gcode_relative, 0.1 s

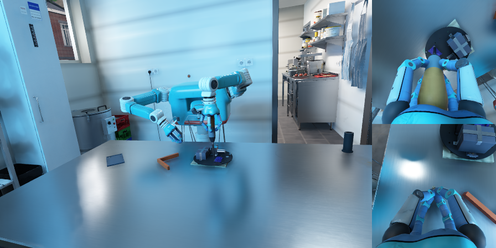R 425 -29 61, 0 66 -75, 75 -50 -44, 0, tips 0 -3 123, 6 0 122, 0 6 123, -8 0 121. L 610 215 191, -2 1 -100, 0 -100 -1, 26, tips 0 22 122, 19 0 122, 0 -18 122, -18 0 122. Base. Camera 1597 447 483, -91 -33 -24, -32 94 -9

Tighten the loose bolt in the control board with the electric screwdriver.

T2 G91 G1 X0.1 Y-0.2 Z-4.0 A0.0 B0.0 C0.0 S11.7
